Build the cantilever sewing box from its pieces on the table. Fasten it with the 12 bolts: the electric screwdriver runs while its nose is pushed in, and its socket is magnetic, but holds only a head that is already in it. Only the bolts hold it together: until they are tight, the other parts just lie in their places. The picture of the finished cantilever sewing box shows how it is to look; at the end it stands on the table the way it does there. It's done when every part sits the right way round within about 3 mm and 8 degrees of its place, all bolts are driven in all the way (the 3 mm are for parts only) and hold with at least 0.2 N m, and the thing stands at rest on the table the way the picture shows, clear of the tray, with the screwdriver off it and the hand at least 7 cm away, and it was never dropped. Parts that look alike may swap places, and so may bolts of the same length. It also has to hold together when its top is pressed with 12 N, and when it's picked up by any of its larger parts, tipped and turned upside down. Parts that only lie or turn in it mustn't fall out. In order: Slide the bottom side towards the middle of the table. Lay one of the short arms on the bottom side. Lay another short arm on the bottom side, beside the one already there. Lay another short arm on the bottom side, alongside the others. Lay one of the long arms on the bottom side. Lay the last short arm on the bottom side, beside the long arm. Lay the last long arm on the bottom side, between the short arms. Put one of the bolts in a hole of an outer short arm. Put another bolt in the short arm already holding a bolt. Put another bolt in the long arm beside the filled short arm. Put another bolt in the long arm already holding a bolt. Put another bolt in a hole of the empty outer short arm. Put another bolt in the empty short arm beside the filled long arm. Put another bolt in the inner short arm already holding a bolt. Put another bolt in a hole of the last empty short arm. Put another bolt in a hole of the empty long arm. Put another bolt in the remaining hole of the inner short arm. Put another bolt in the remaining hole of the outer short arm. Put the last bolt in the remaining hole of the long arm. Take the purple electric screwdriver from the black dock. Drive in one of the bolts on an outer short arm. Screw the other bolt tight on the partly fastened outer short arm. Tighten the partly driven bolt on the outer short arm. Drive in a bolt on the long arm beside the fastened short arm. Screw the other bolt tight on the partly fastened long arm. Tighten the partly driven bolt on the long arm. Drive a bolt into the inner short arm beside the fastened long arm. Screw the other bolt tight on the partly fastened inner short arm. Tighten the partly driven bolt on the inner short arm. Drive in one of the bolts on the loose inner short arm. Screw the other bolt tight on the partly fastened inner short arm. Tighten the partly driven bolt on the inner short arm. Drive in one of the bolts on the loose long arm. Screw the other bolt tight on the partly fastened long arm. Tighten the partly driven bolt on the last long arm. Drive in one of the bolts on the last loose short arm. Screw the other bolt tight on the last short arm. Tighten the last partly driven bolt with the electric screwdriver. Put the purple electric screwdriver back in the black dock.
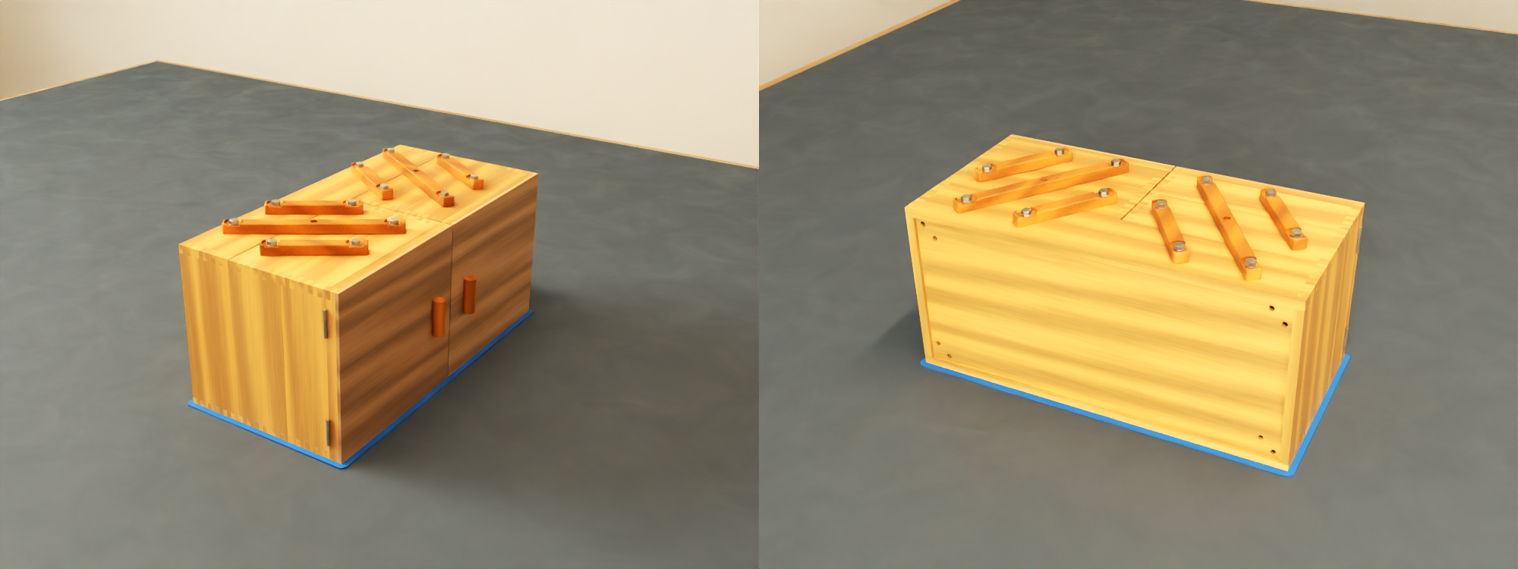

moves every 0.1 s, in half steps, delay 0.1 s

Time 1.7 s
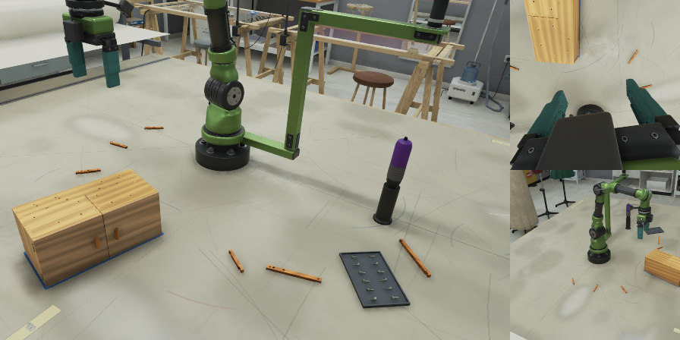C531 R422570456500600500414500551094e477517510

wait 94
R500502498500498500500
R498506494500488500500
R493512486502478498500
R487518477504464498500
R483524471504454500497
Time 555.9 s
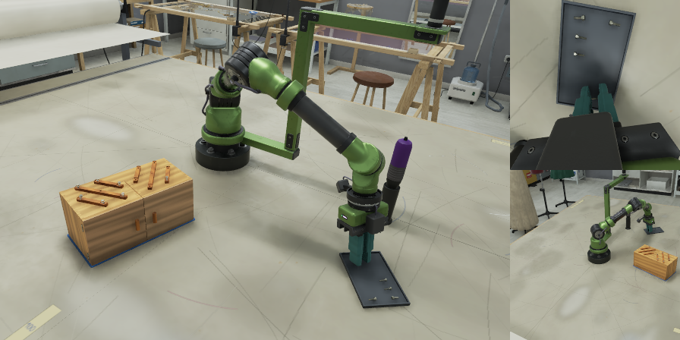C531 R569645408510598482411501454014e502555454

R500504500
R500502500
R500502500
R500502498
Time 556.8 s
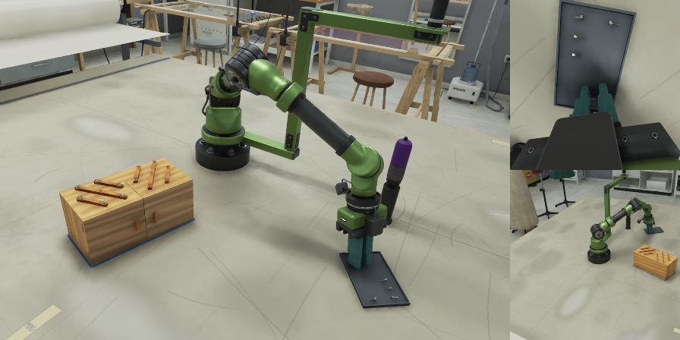C531 R569646408510598482411501454017e503556454

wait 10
R498502500500500500504
R498492500502504502500
R498478502506508504500
R500470504514520507500
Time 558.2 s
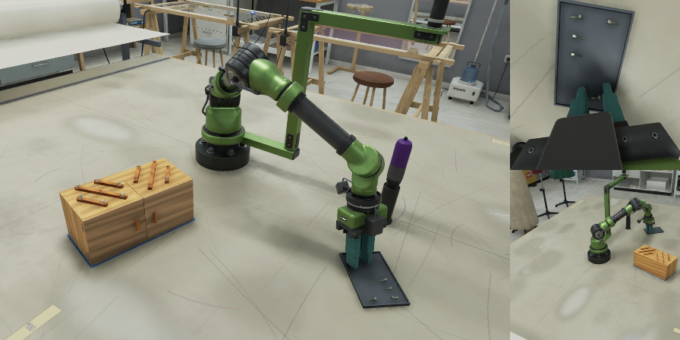C531 R569645408509598483410500455025e503556454

R502476506527534511500
R504486508537544510500e538542490
R504492508538548508500
R502498508540548506503
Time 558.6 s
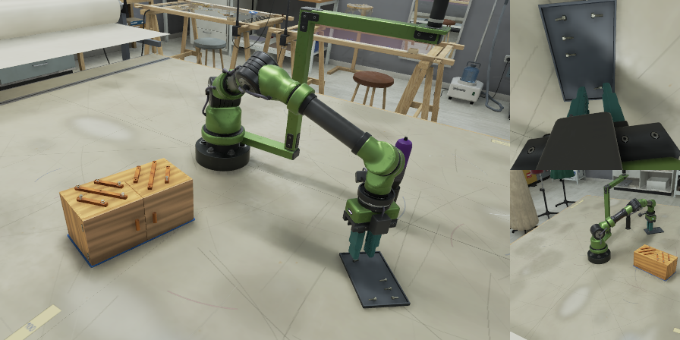C531 R569640409501600502402501480025e508560453

R502500506542548502500
R502500504542550498500
R504500502540550496500
R502500502540548492496
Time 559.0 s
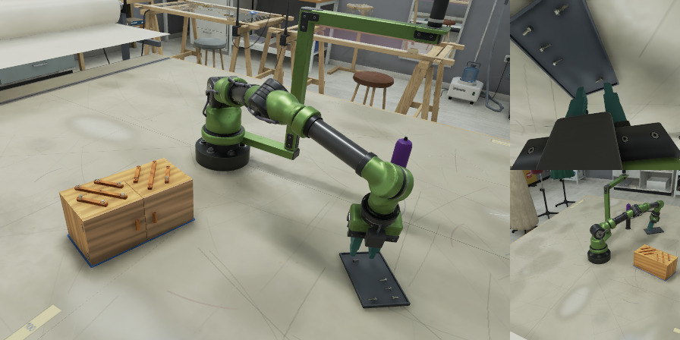C531 R570640410506595532401501517028e516573451

R500500502539548486497
R498498502539550482500
R500498500537550480500
R498500500533548478500
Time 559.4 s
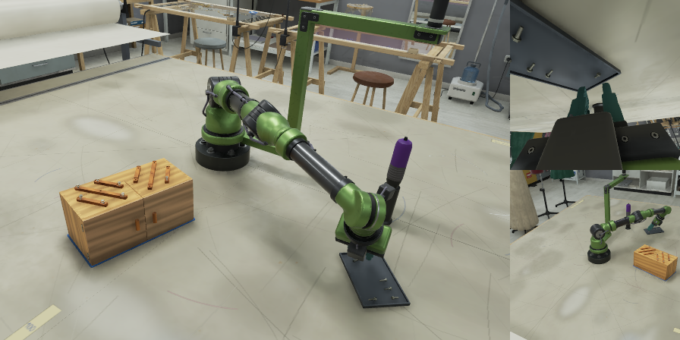C531 R570640411531580551414501551025e513584447

R496500500531548474500e395500477
R496498500529548471500
R498500500526548469500
R498502500521540473500
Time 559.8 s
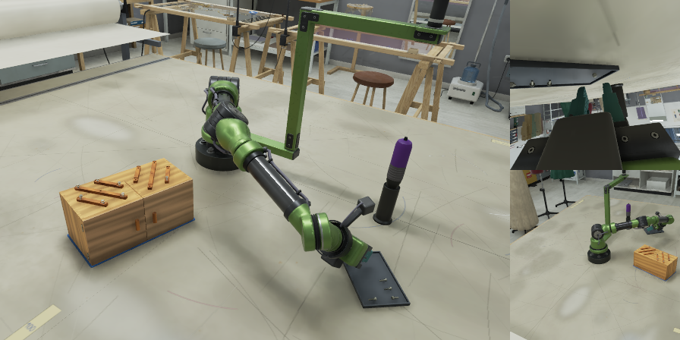C531 R569640411563559550437501578025e493584443

R498500500513530479500
R498500500507518488500
R498500500504508494500
hold
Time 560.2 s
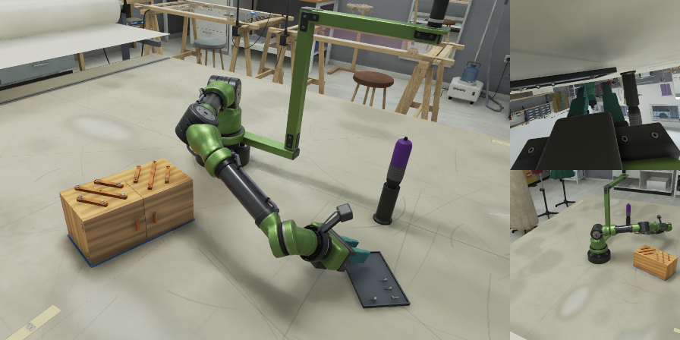C531 R569640411579545541454500589025e477587443

hold
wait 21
R500502500500500500486
R496504498500498500500
R494506496
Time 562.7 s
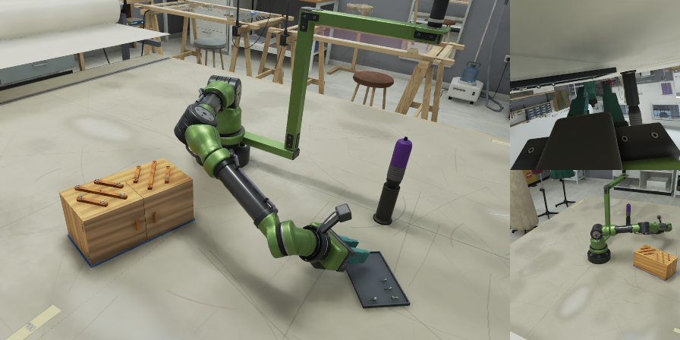C531 R569640411579545541454500589025e477587443

R496506498
hold
R500504500
R500504500
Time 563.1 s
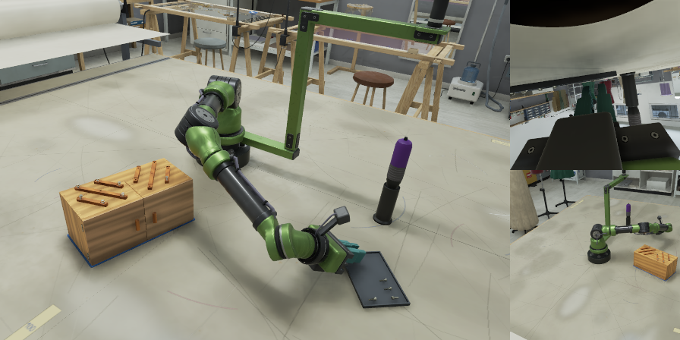C531 R568641410579545542453500588011e477588443

R500504500
R500504500
R500506500
R500506500
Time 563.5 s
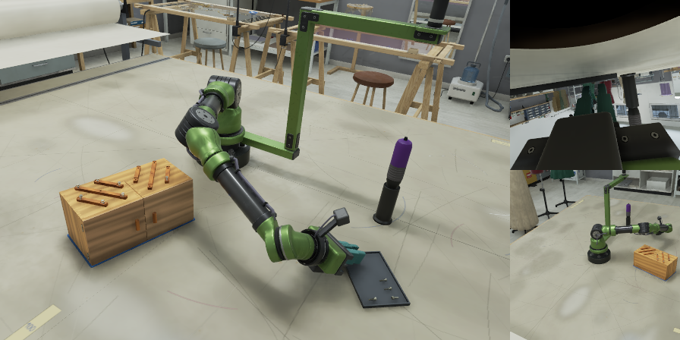C531 R568642410579545542453500588011e477588443

R500506500
R500506500
R500506500
R500504500
